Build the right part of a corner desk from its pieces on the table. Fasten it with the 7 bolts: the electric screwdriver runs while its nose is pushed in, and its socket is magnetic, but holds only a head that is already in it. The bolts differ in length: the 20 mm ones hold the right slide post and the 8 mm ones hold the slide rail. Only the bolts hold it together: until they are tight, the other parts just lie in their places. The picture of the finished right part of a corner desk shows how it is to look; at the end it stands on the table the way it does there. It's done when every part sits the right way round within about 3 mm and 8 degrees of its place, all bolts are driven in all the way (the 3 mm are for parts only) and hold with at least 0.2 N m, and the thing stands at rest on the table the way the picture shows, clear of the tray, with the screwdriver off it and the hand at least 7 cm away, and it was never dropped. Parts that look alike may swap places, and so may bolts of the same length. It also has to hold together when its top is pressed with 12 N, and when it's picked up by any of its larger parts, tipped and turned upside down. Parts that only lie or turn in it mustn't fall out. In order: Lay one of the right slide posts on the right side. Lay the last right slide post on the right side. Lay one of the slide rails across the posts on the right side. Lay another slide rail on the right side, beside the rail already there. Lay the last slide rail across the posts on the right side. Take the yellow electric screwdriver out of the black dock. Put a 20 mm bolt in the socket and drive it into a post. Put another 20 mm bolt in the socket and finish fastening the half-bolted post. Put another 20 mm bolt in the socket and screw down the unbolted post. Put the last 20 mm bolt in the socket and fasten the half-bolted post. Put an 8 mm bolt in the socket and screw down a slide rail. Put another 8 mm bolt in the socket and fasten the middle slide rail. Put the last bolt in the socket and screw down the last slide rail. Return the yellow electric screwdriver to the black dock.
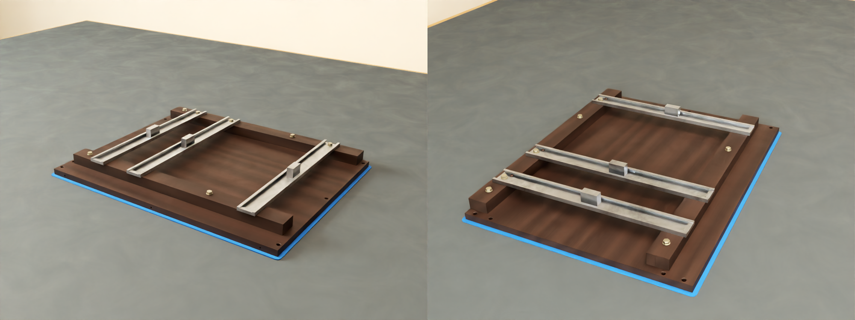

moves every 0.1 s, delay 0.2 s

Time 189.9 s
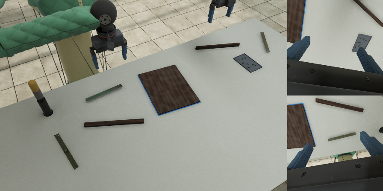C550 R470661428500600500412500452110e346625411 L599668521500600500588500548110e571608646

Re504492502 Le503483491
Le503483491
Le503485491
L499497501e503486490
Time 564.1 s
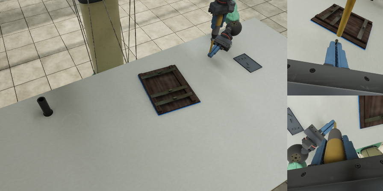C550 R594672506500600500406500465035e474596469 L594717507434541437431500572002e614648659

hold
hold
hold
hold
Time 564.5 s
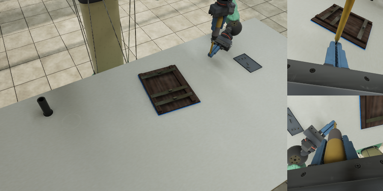C550 R594673506500600500406500465035e474597469 L594717507434541437431500572002e614648659

L499499500
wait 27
R498498501
R497500501
R497500501
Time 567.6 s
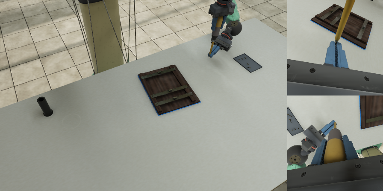C550 R594673506500600500407500465035e474597469 L594717507434541437431500572002e614648659

hold
R498499501
R498500500
R498500500
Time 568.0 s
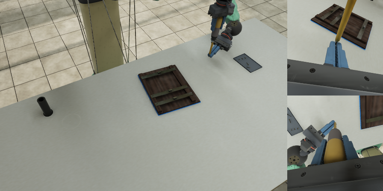C550 R594674506500600500406500465035e474597469 L594717507434541437431500572002e614648659

R498501500
R499502501499499500500
R499502501 L499497500499500500500
L498496500496500504500
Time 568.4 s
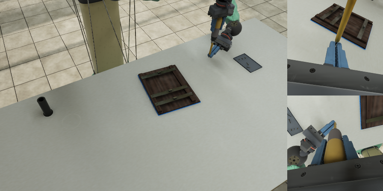C550 R594675506500600500407500464035e474598469 L594718507434542437431500572003e614648659

R498500501 L498496500492500508500
R498501501 L497497500490500510500
L497496499489499511500
R498501500 L497496499489499511500e475539494
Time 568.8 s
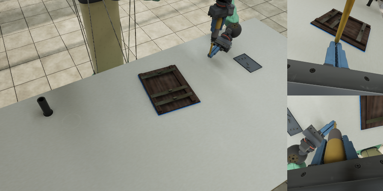C550 R594675507500600499407500464035e474598470 L594718506431530434431500572003e610655660

L497496499490500511500e470544493
R498502501 L497497499490500511500e468546490
L498497499490500510500e468542488
R498502501 L498497500493500507500
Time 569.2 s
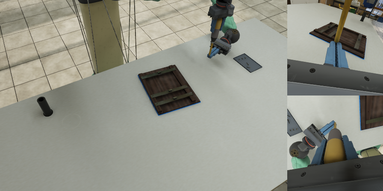C550 R594676506499600499407499464035e474598470 L593717506428509431430500572002e600670660

L498496500497500503500
R498499500
R499498500 L498497500
R499497500
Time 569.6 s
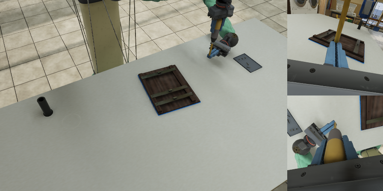C550 R594676506499600499407499464035e474598470 L593718506428501430430500572002e594676659

R499497501
hold
hold
hold
hold
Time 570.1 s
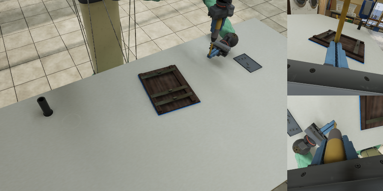C550 R594676506499600499407499464035e474598470 L593717506428500430430500572002e594676659

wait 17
L499498500500500500510
hold
L498498501
hold
hold
hold
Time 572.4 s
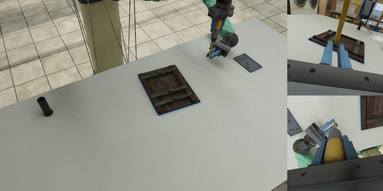C550 R594676506500600499407499464035e474598470 L593717506428500430430500572012e594676659

hold
hold
hold
hold
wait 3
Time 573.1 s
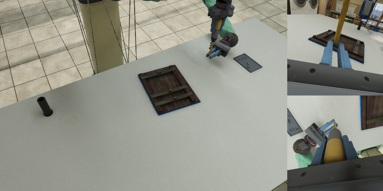C550 R594676506500600499407499464035e474598470 L593717506428500430430500572012e594676659

hold
hold
hold
hold
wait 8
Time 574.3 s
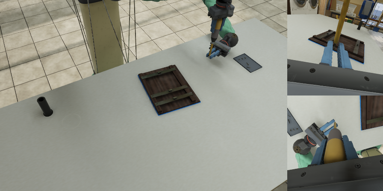C550 R594676506500600499407499464035e474598470 L593717506428500430430500572012e594676659

hold
hold
hold
hold
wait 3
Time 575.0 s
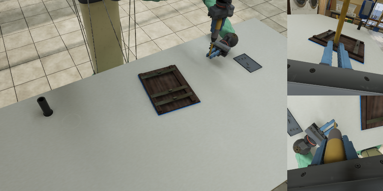C550 R594676506500600499407499464035e474598470 L593717506428500430430500572012e594676659

hold
hold
hold
hold
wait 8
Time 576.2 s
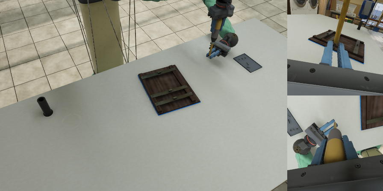C550 R594676506500600499407499464035e474598470 L593717506428500430430500572012e594676659

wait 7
L500498501
L502499504e495507494
R496494500 L507497508e492509496
R491488498 L513494511e492510498
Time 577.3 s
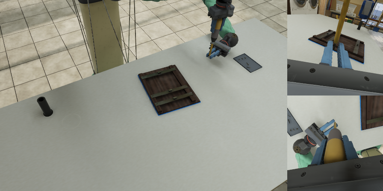C550 R594676506500600499407499464035e474598470 L593717506428500430430500572012e594677659

R482485495 L521491513502500499500e495506498
R468489490 L531493515509500496500e508492499
R458496485 L540494514516499493500
R452504483 L545498512524498489500
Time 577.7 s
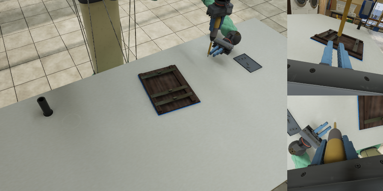C550 R589672505500600499407500464035e467595464 L601716511428503430430499572012e593676662

R451510483 L545502510530497487500
R453515482 L544503508531495486500
R456519483 L543505507531494485500
R458524485 L542505507530492484500
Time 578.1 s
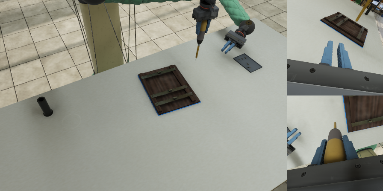C550 R569676497500600499407500464035e450597454 L620716516434539436427483566012e609656663

R464526488 L539506507530490483500
R474526491 L537507506529489482500
R484521495 L537507505528489482503
R492515499e503510502 L535508505527488481500
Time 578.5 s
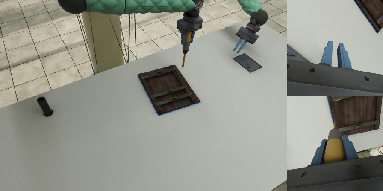C550 R553687491500600499407500464035e437602449 L638720519454577456415476546012e618641656

R497510501 L533509505526487480496
R499503501 L530510505523487480500
L525511504519489482500e500504462
L514512503513493488500
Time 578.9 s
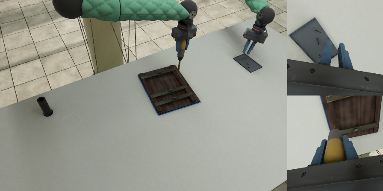C550 R551694490500600499407499464035e436604449 L654724521484597484403487522015e622637645

L506510501507496493500
L500506501
hold
hold
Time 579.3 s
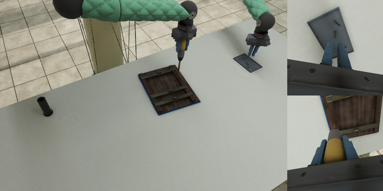C550 R551694490500600499407499464035e436604449 L660729522500600500401500511011e622638639

hold
hold
hold
L499498500
hold
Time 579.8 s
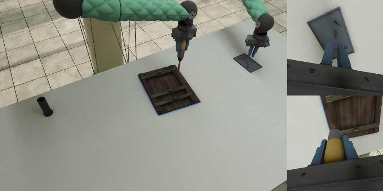C550 R551694490500600499407499464035e436604449 L660729522500600500401500511011e622638639

hold
hold
hold
hold
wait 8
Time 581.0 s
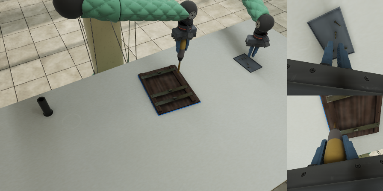C550 R551694490500600499407499464035e436604449 L660729522500600500401500511011e621638639

hold
hold
hold
hold
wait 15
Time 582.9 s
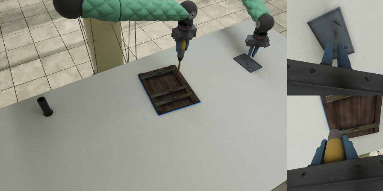C550 R551694490500600499407499464035e436604449 L660729522500600500401500511011e621638639

hold
hold
hold
hold
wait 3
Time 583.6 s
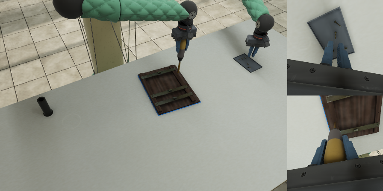C550 R551694490500600499407499464035e436604449 L660729522500600500401500511011e621638639

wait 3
R498498502
R498499503
R498500504
R498501504
hold
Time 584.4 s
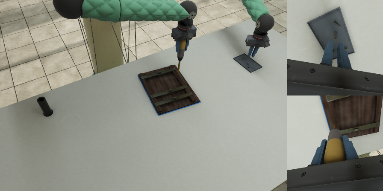C550 R550695490500600499407499464035e436604449 L660729522500600500401500511011e621638639

R499500502
hold
R498500501
R498499500
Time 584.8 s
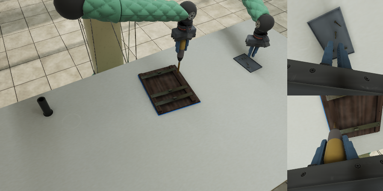C550 R550696491500600499407499464035e436605449 L660729522500600500401500511011e621638639

R498500501
hold
hold
hold
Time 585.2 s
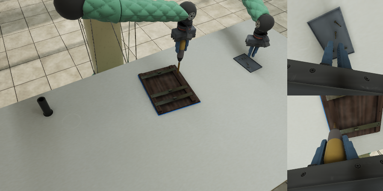C550 R550696491500600499407500464035e436605449 L660729522500600500401500511011e621638639

hold
hold
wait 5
R499501500
R499502500
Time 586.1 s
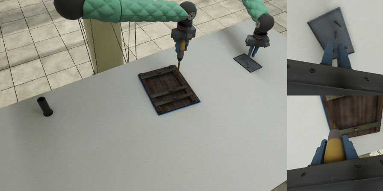C550 R550696491500600499407500464035e436605449 L660729522500600500401500511011e621638639

R498502501
R498502501
hold
R499499500
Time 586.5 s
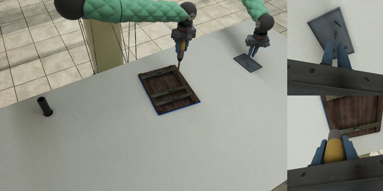C550 R550697491500600499407499464035e436606450 L660729522500600500401500511011e621638639

R499500501
R498502501
R498502501
R499503500
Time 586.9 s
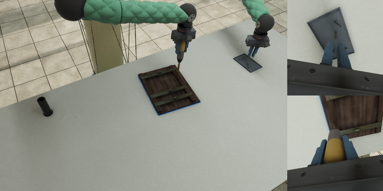C550 R550699491499600499407499464035e437607450 L660729522500600500401500511011e622638639

R499503500
R499504501
hold
hold
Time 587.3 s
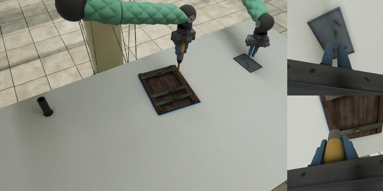C550 R550700491500600499407499464035e437608450 L660729522500600500401500511011e621638639

hold
hold
R498502500e501516503
R498503500
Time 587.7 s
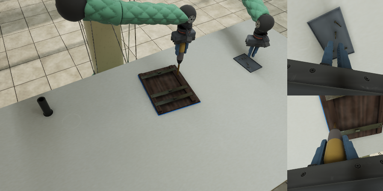C550 R550700491499600499407499464035e437608450 L660729522500600500401500511011e621638638

hold
hold
hold
R499503501
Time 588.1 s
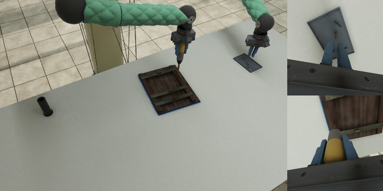C550 R550700491499600499407499464035e436610450 L660729522500600500401500511011e622638639

hold
hold
hold
hold
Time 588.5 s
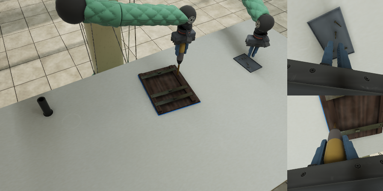C550 R550701491499600499407499464035e436610450 L660729522500600500401500511011e622639639

R498503501
hold
hold
hold
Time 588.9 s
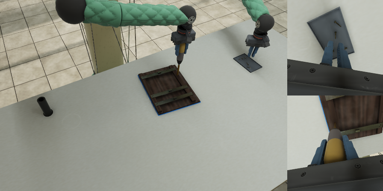C550 R550701491499600499407499464035e436610450 L660729522500600500401500511011e622639639

hold
hold
R498503501
hold
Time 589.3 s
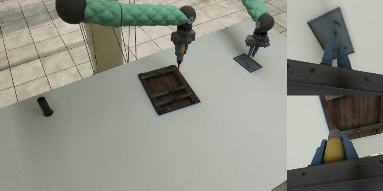C550 R550701491499600499407499464035e436610450 L660729522500600500401500511011e622639639

hold
hold
hold
R499503500
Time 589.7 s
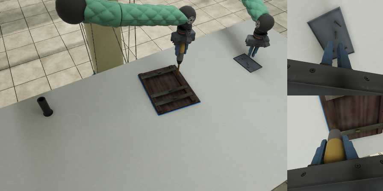C550 R550701491499600499407499464035e436610450 L660729522500600500401500511011e622639639

hold
hold
hold
hold
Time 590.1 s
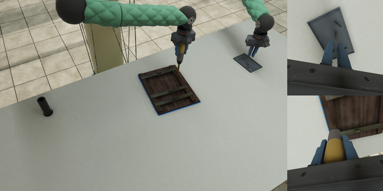C550 R550701491499600499407499464035e436611450 L660729522500600500401500511011e622639639

hold
R498503501
hold
hold
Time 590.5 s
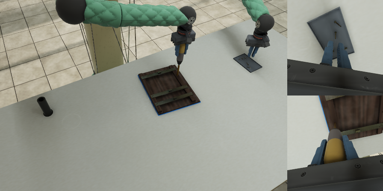C550 R550702491499600499407499464035e436611450 L660729522500600500401500511011e622639639

L499506501
L499516501
L498523501
L498524500501499499500
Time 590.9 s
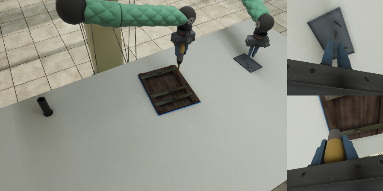C550 R550702491499600499407499464035e436611450 L660732522500600500401500511011e621640638

R498503501 L498520500
L498513501500500500500
L499509501
L498507500e496506487
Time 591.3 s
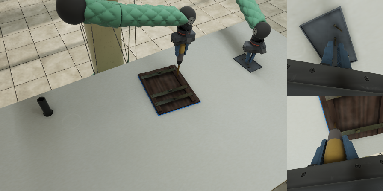C550 R550702491499600499407499464035e436611450 L660742522500600501401500510011e619644635

L498504500
hold
R499503501
R499503501
